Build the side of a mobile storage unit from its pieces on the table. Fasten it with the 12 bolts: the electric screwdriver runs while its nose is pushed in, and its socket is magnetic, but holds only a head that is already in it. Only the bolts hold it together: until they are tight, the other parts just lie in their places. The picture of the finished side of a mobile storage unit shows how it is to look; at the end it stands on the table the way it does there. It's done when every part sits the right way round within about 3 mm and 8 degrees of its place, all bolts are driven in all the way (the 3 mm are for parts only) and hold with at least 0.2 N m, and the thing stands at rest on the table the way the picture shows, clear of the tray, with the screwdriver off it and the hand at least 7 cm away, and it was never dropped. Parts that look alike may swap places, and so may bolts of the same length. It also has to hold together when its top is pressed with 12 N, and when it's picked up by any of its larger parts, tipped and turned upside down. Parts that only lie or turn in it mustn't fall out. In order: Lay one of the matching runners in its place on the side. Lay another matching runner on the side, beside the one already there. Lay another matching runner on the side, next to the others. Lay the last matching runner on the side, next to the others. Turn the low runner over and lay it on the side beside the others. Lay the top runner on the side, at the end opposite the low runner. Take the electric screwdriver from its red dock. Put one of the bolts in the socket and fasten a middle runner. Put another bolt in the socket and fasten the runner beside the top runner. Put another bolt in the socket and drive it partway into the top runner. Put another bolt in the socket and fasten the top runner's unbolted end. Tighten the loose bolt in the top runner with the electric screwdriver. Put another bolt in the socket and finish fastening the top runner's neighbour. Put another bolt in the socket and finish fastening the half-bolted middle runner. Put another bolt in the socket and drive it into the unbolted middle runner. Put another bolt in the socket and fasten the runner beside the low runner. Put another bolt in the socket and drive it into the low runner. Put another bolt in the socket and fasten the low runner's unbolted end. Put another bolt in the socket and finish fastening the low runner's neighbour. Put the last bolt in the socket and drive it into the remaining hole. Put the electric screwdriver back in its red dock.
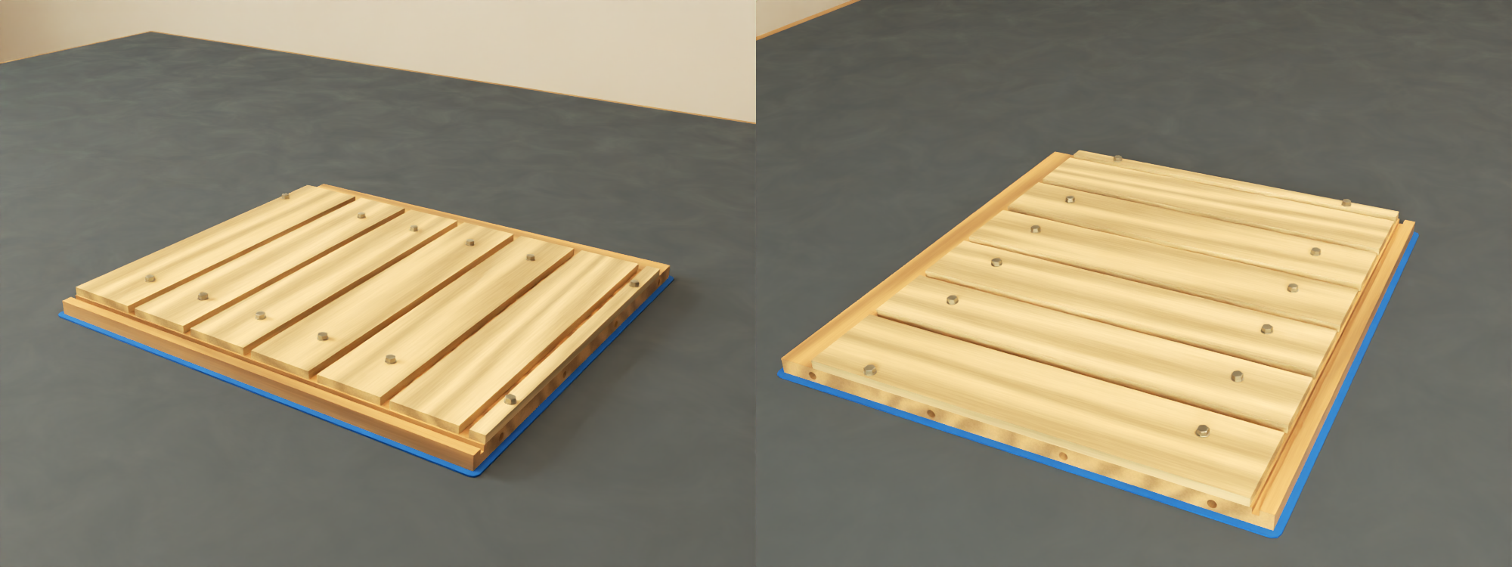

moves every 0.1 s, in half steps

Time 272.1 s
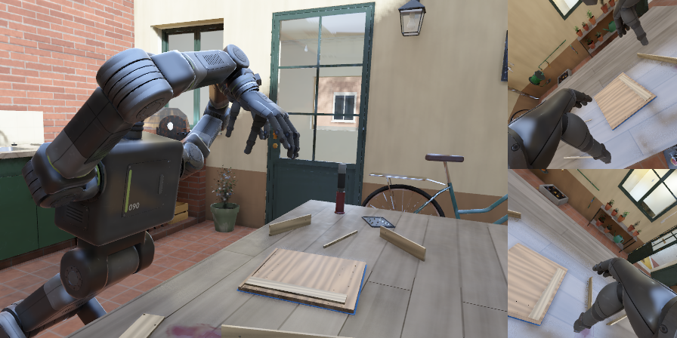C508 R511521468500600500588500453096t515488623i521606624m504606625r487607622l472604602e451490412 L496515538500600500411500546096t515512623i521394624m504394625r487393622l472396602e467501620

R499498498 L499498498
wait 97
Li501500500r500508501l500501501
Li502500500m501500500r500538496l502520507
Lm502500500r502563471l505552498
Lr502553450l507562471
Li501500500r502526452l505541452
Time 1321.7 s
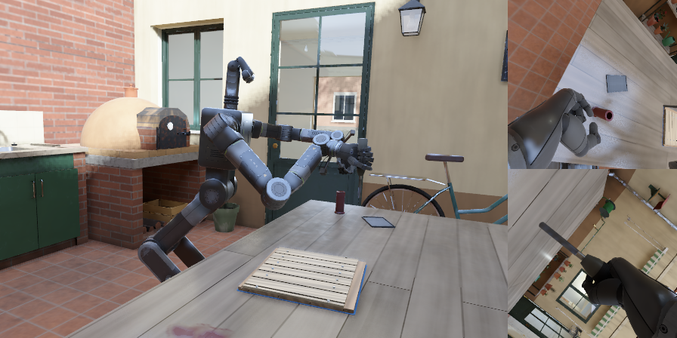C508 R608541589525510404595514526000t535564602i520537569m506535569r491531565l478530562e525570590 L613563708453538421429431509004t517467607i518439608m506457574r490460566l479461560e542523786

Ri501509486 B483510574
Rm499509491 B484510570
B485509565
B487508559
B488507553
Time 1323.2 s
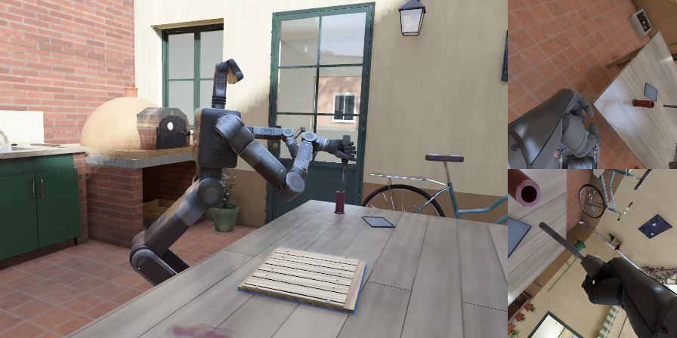C508 R616541662563510423576514564000t535564602i520537569m505535569r491531565l479530562e540570625 L570563772490538408431431478004t517467607i518439608m506457574r490460566l479461560e478523812

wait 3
Ri500510486
hold
hold
R498500501
R496510511
R495520522
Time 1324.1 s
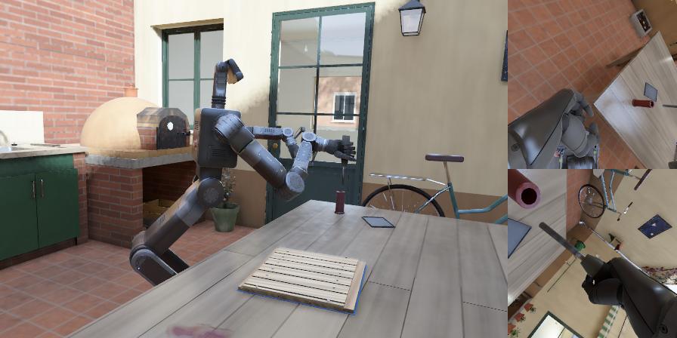C508 R616542663563510423576514564000t535564602i519537569m505535569r491531565l479530562e539571626 L570562772490538408431431478004t517467607i518439608m506457574r490460566l479461560e478523812

R495524527
R495526527i501509486
R495534518
R496542506
R497546499
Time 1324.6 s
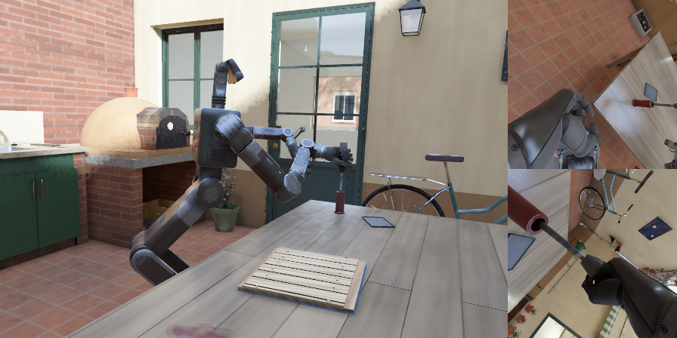C508 R615549669563510423576514564000t535564602i520537569m505535569r491531565l479530562e536574628 L570563772490538408431431478004t517467607i518439608m506457574r490460566l479461560e478523812

R498548496l499511485
R498550496
R498554496
R496554497i501509486
R496548495
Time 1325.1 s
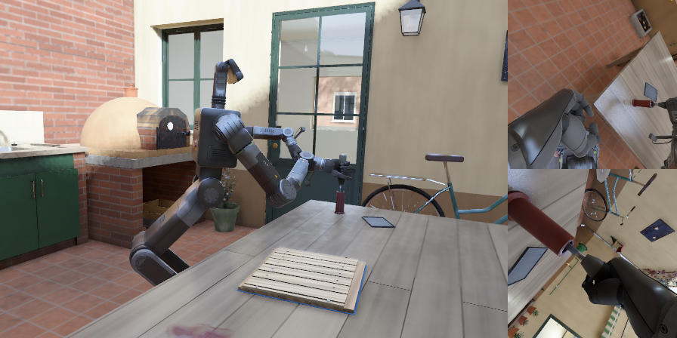C508 R615565668563510423576514564000t535564602i520537569m505535569r491531565l478530562e531578626 L570562772490538408431431478004t517467607i518439608m506457574r490460566l479461560e478523812

R496528495
hold
hold
Ri502509486
hold
R499496498
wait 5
Ri501510486
hold
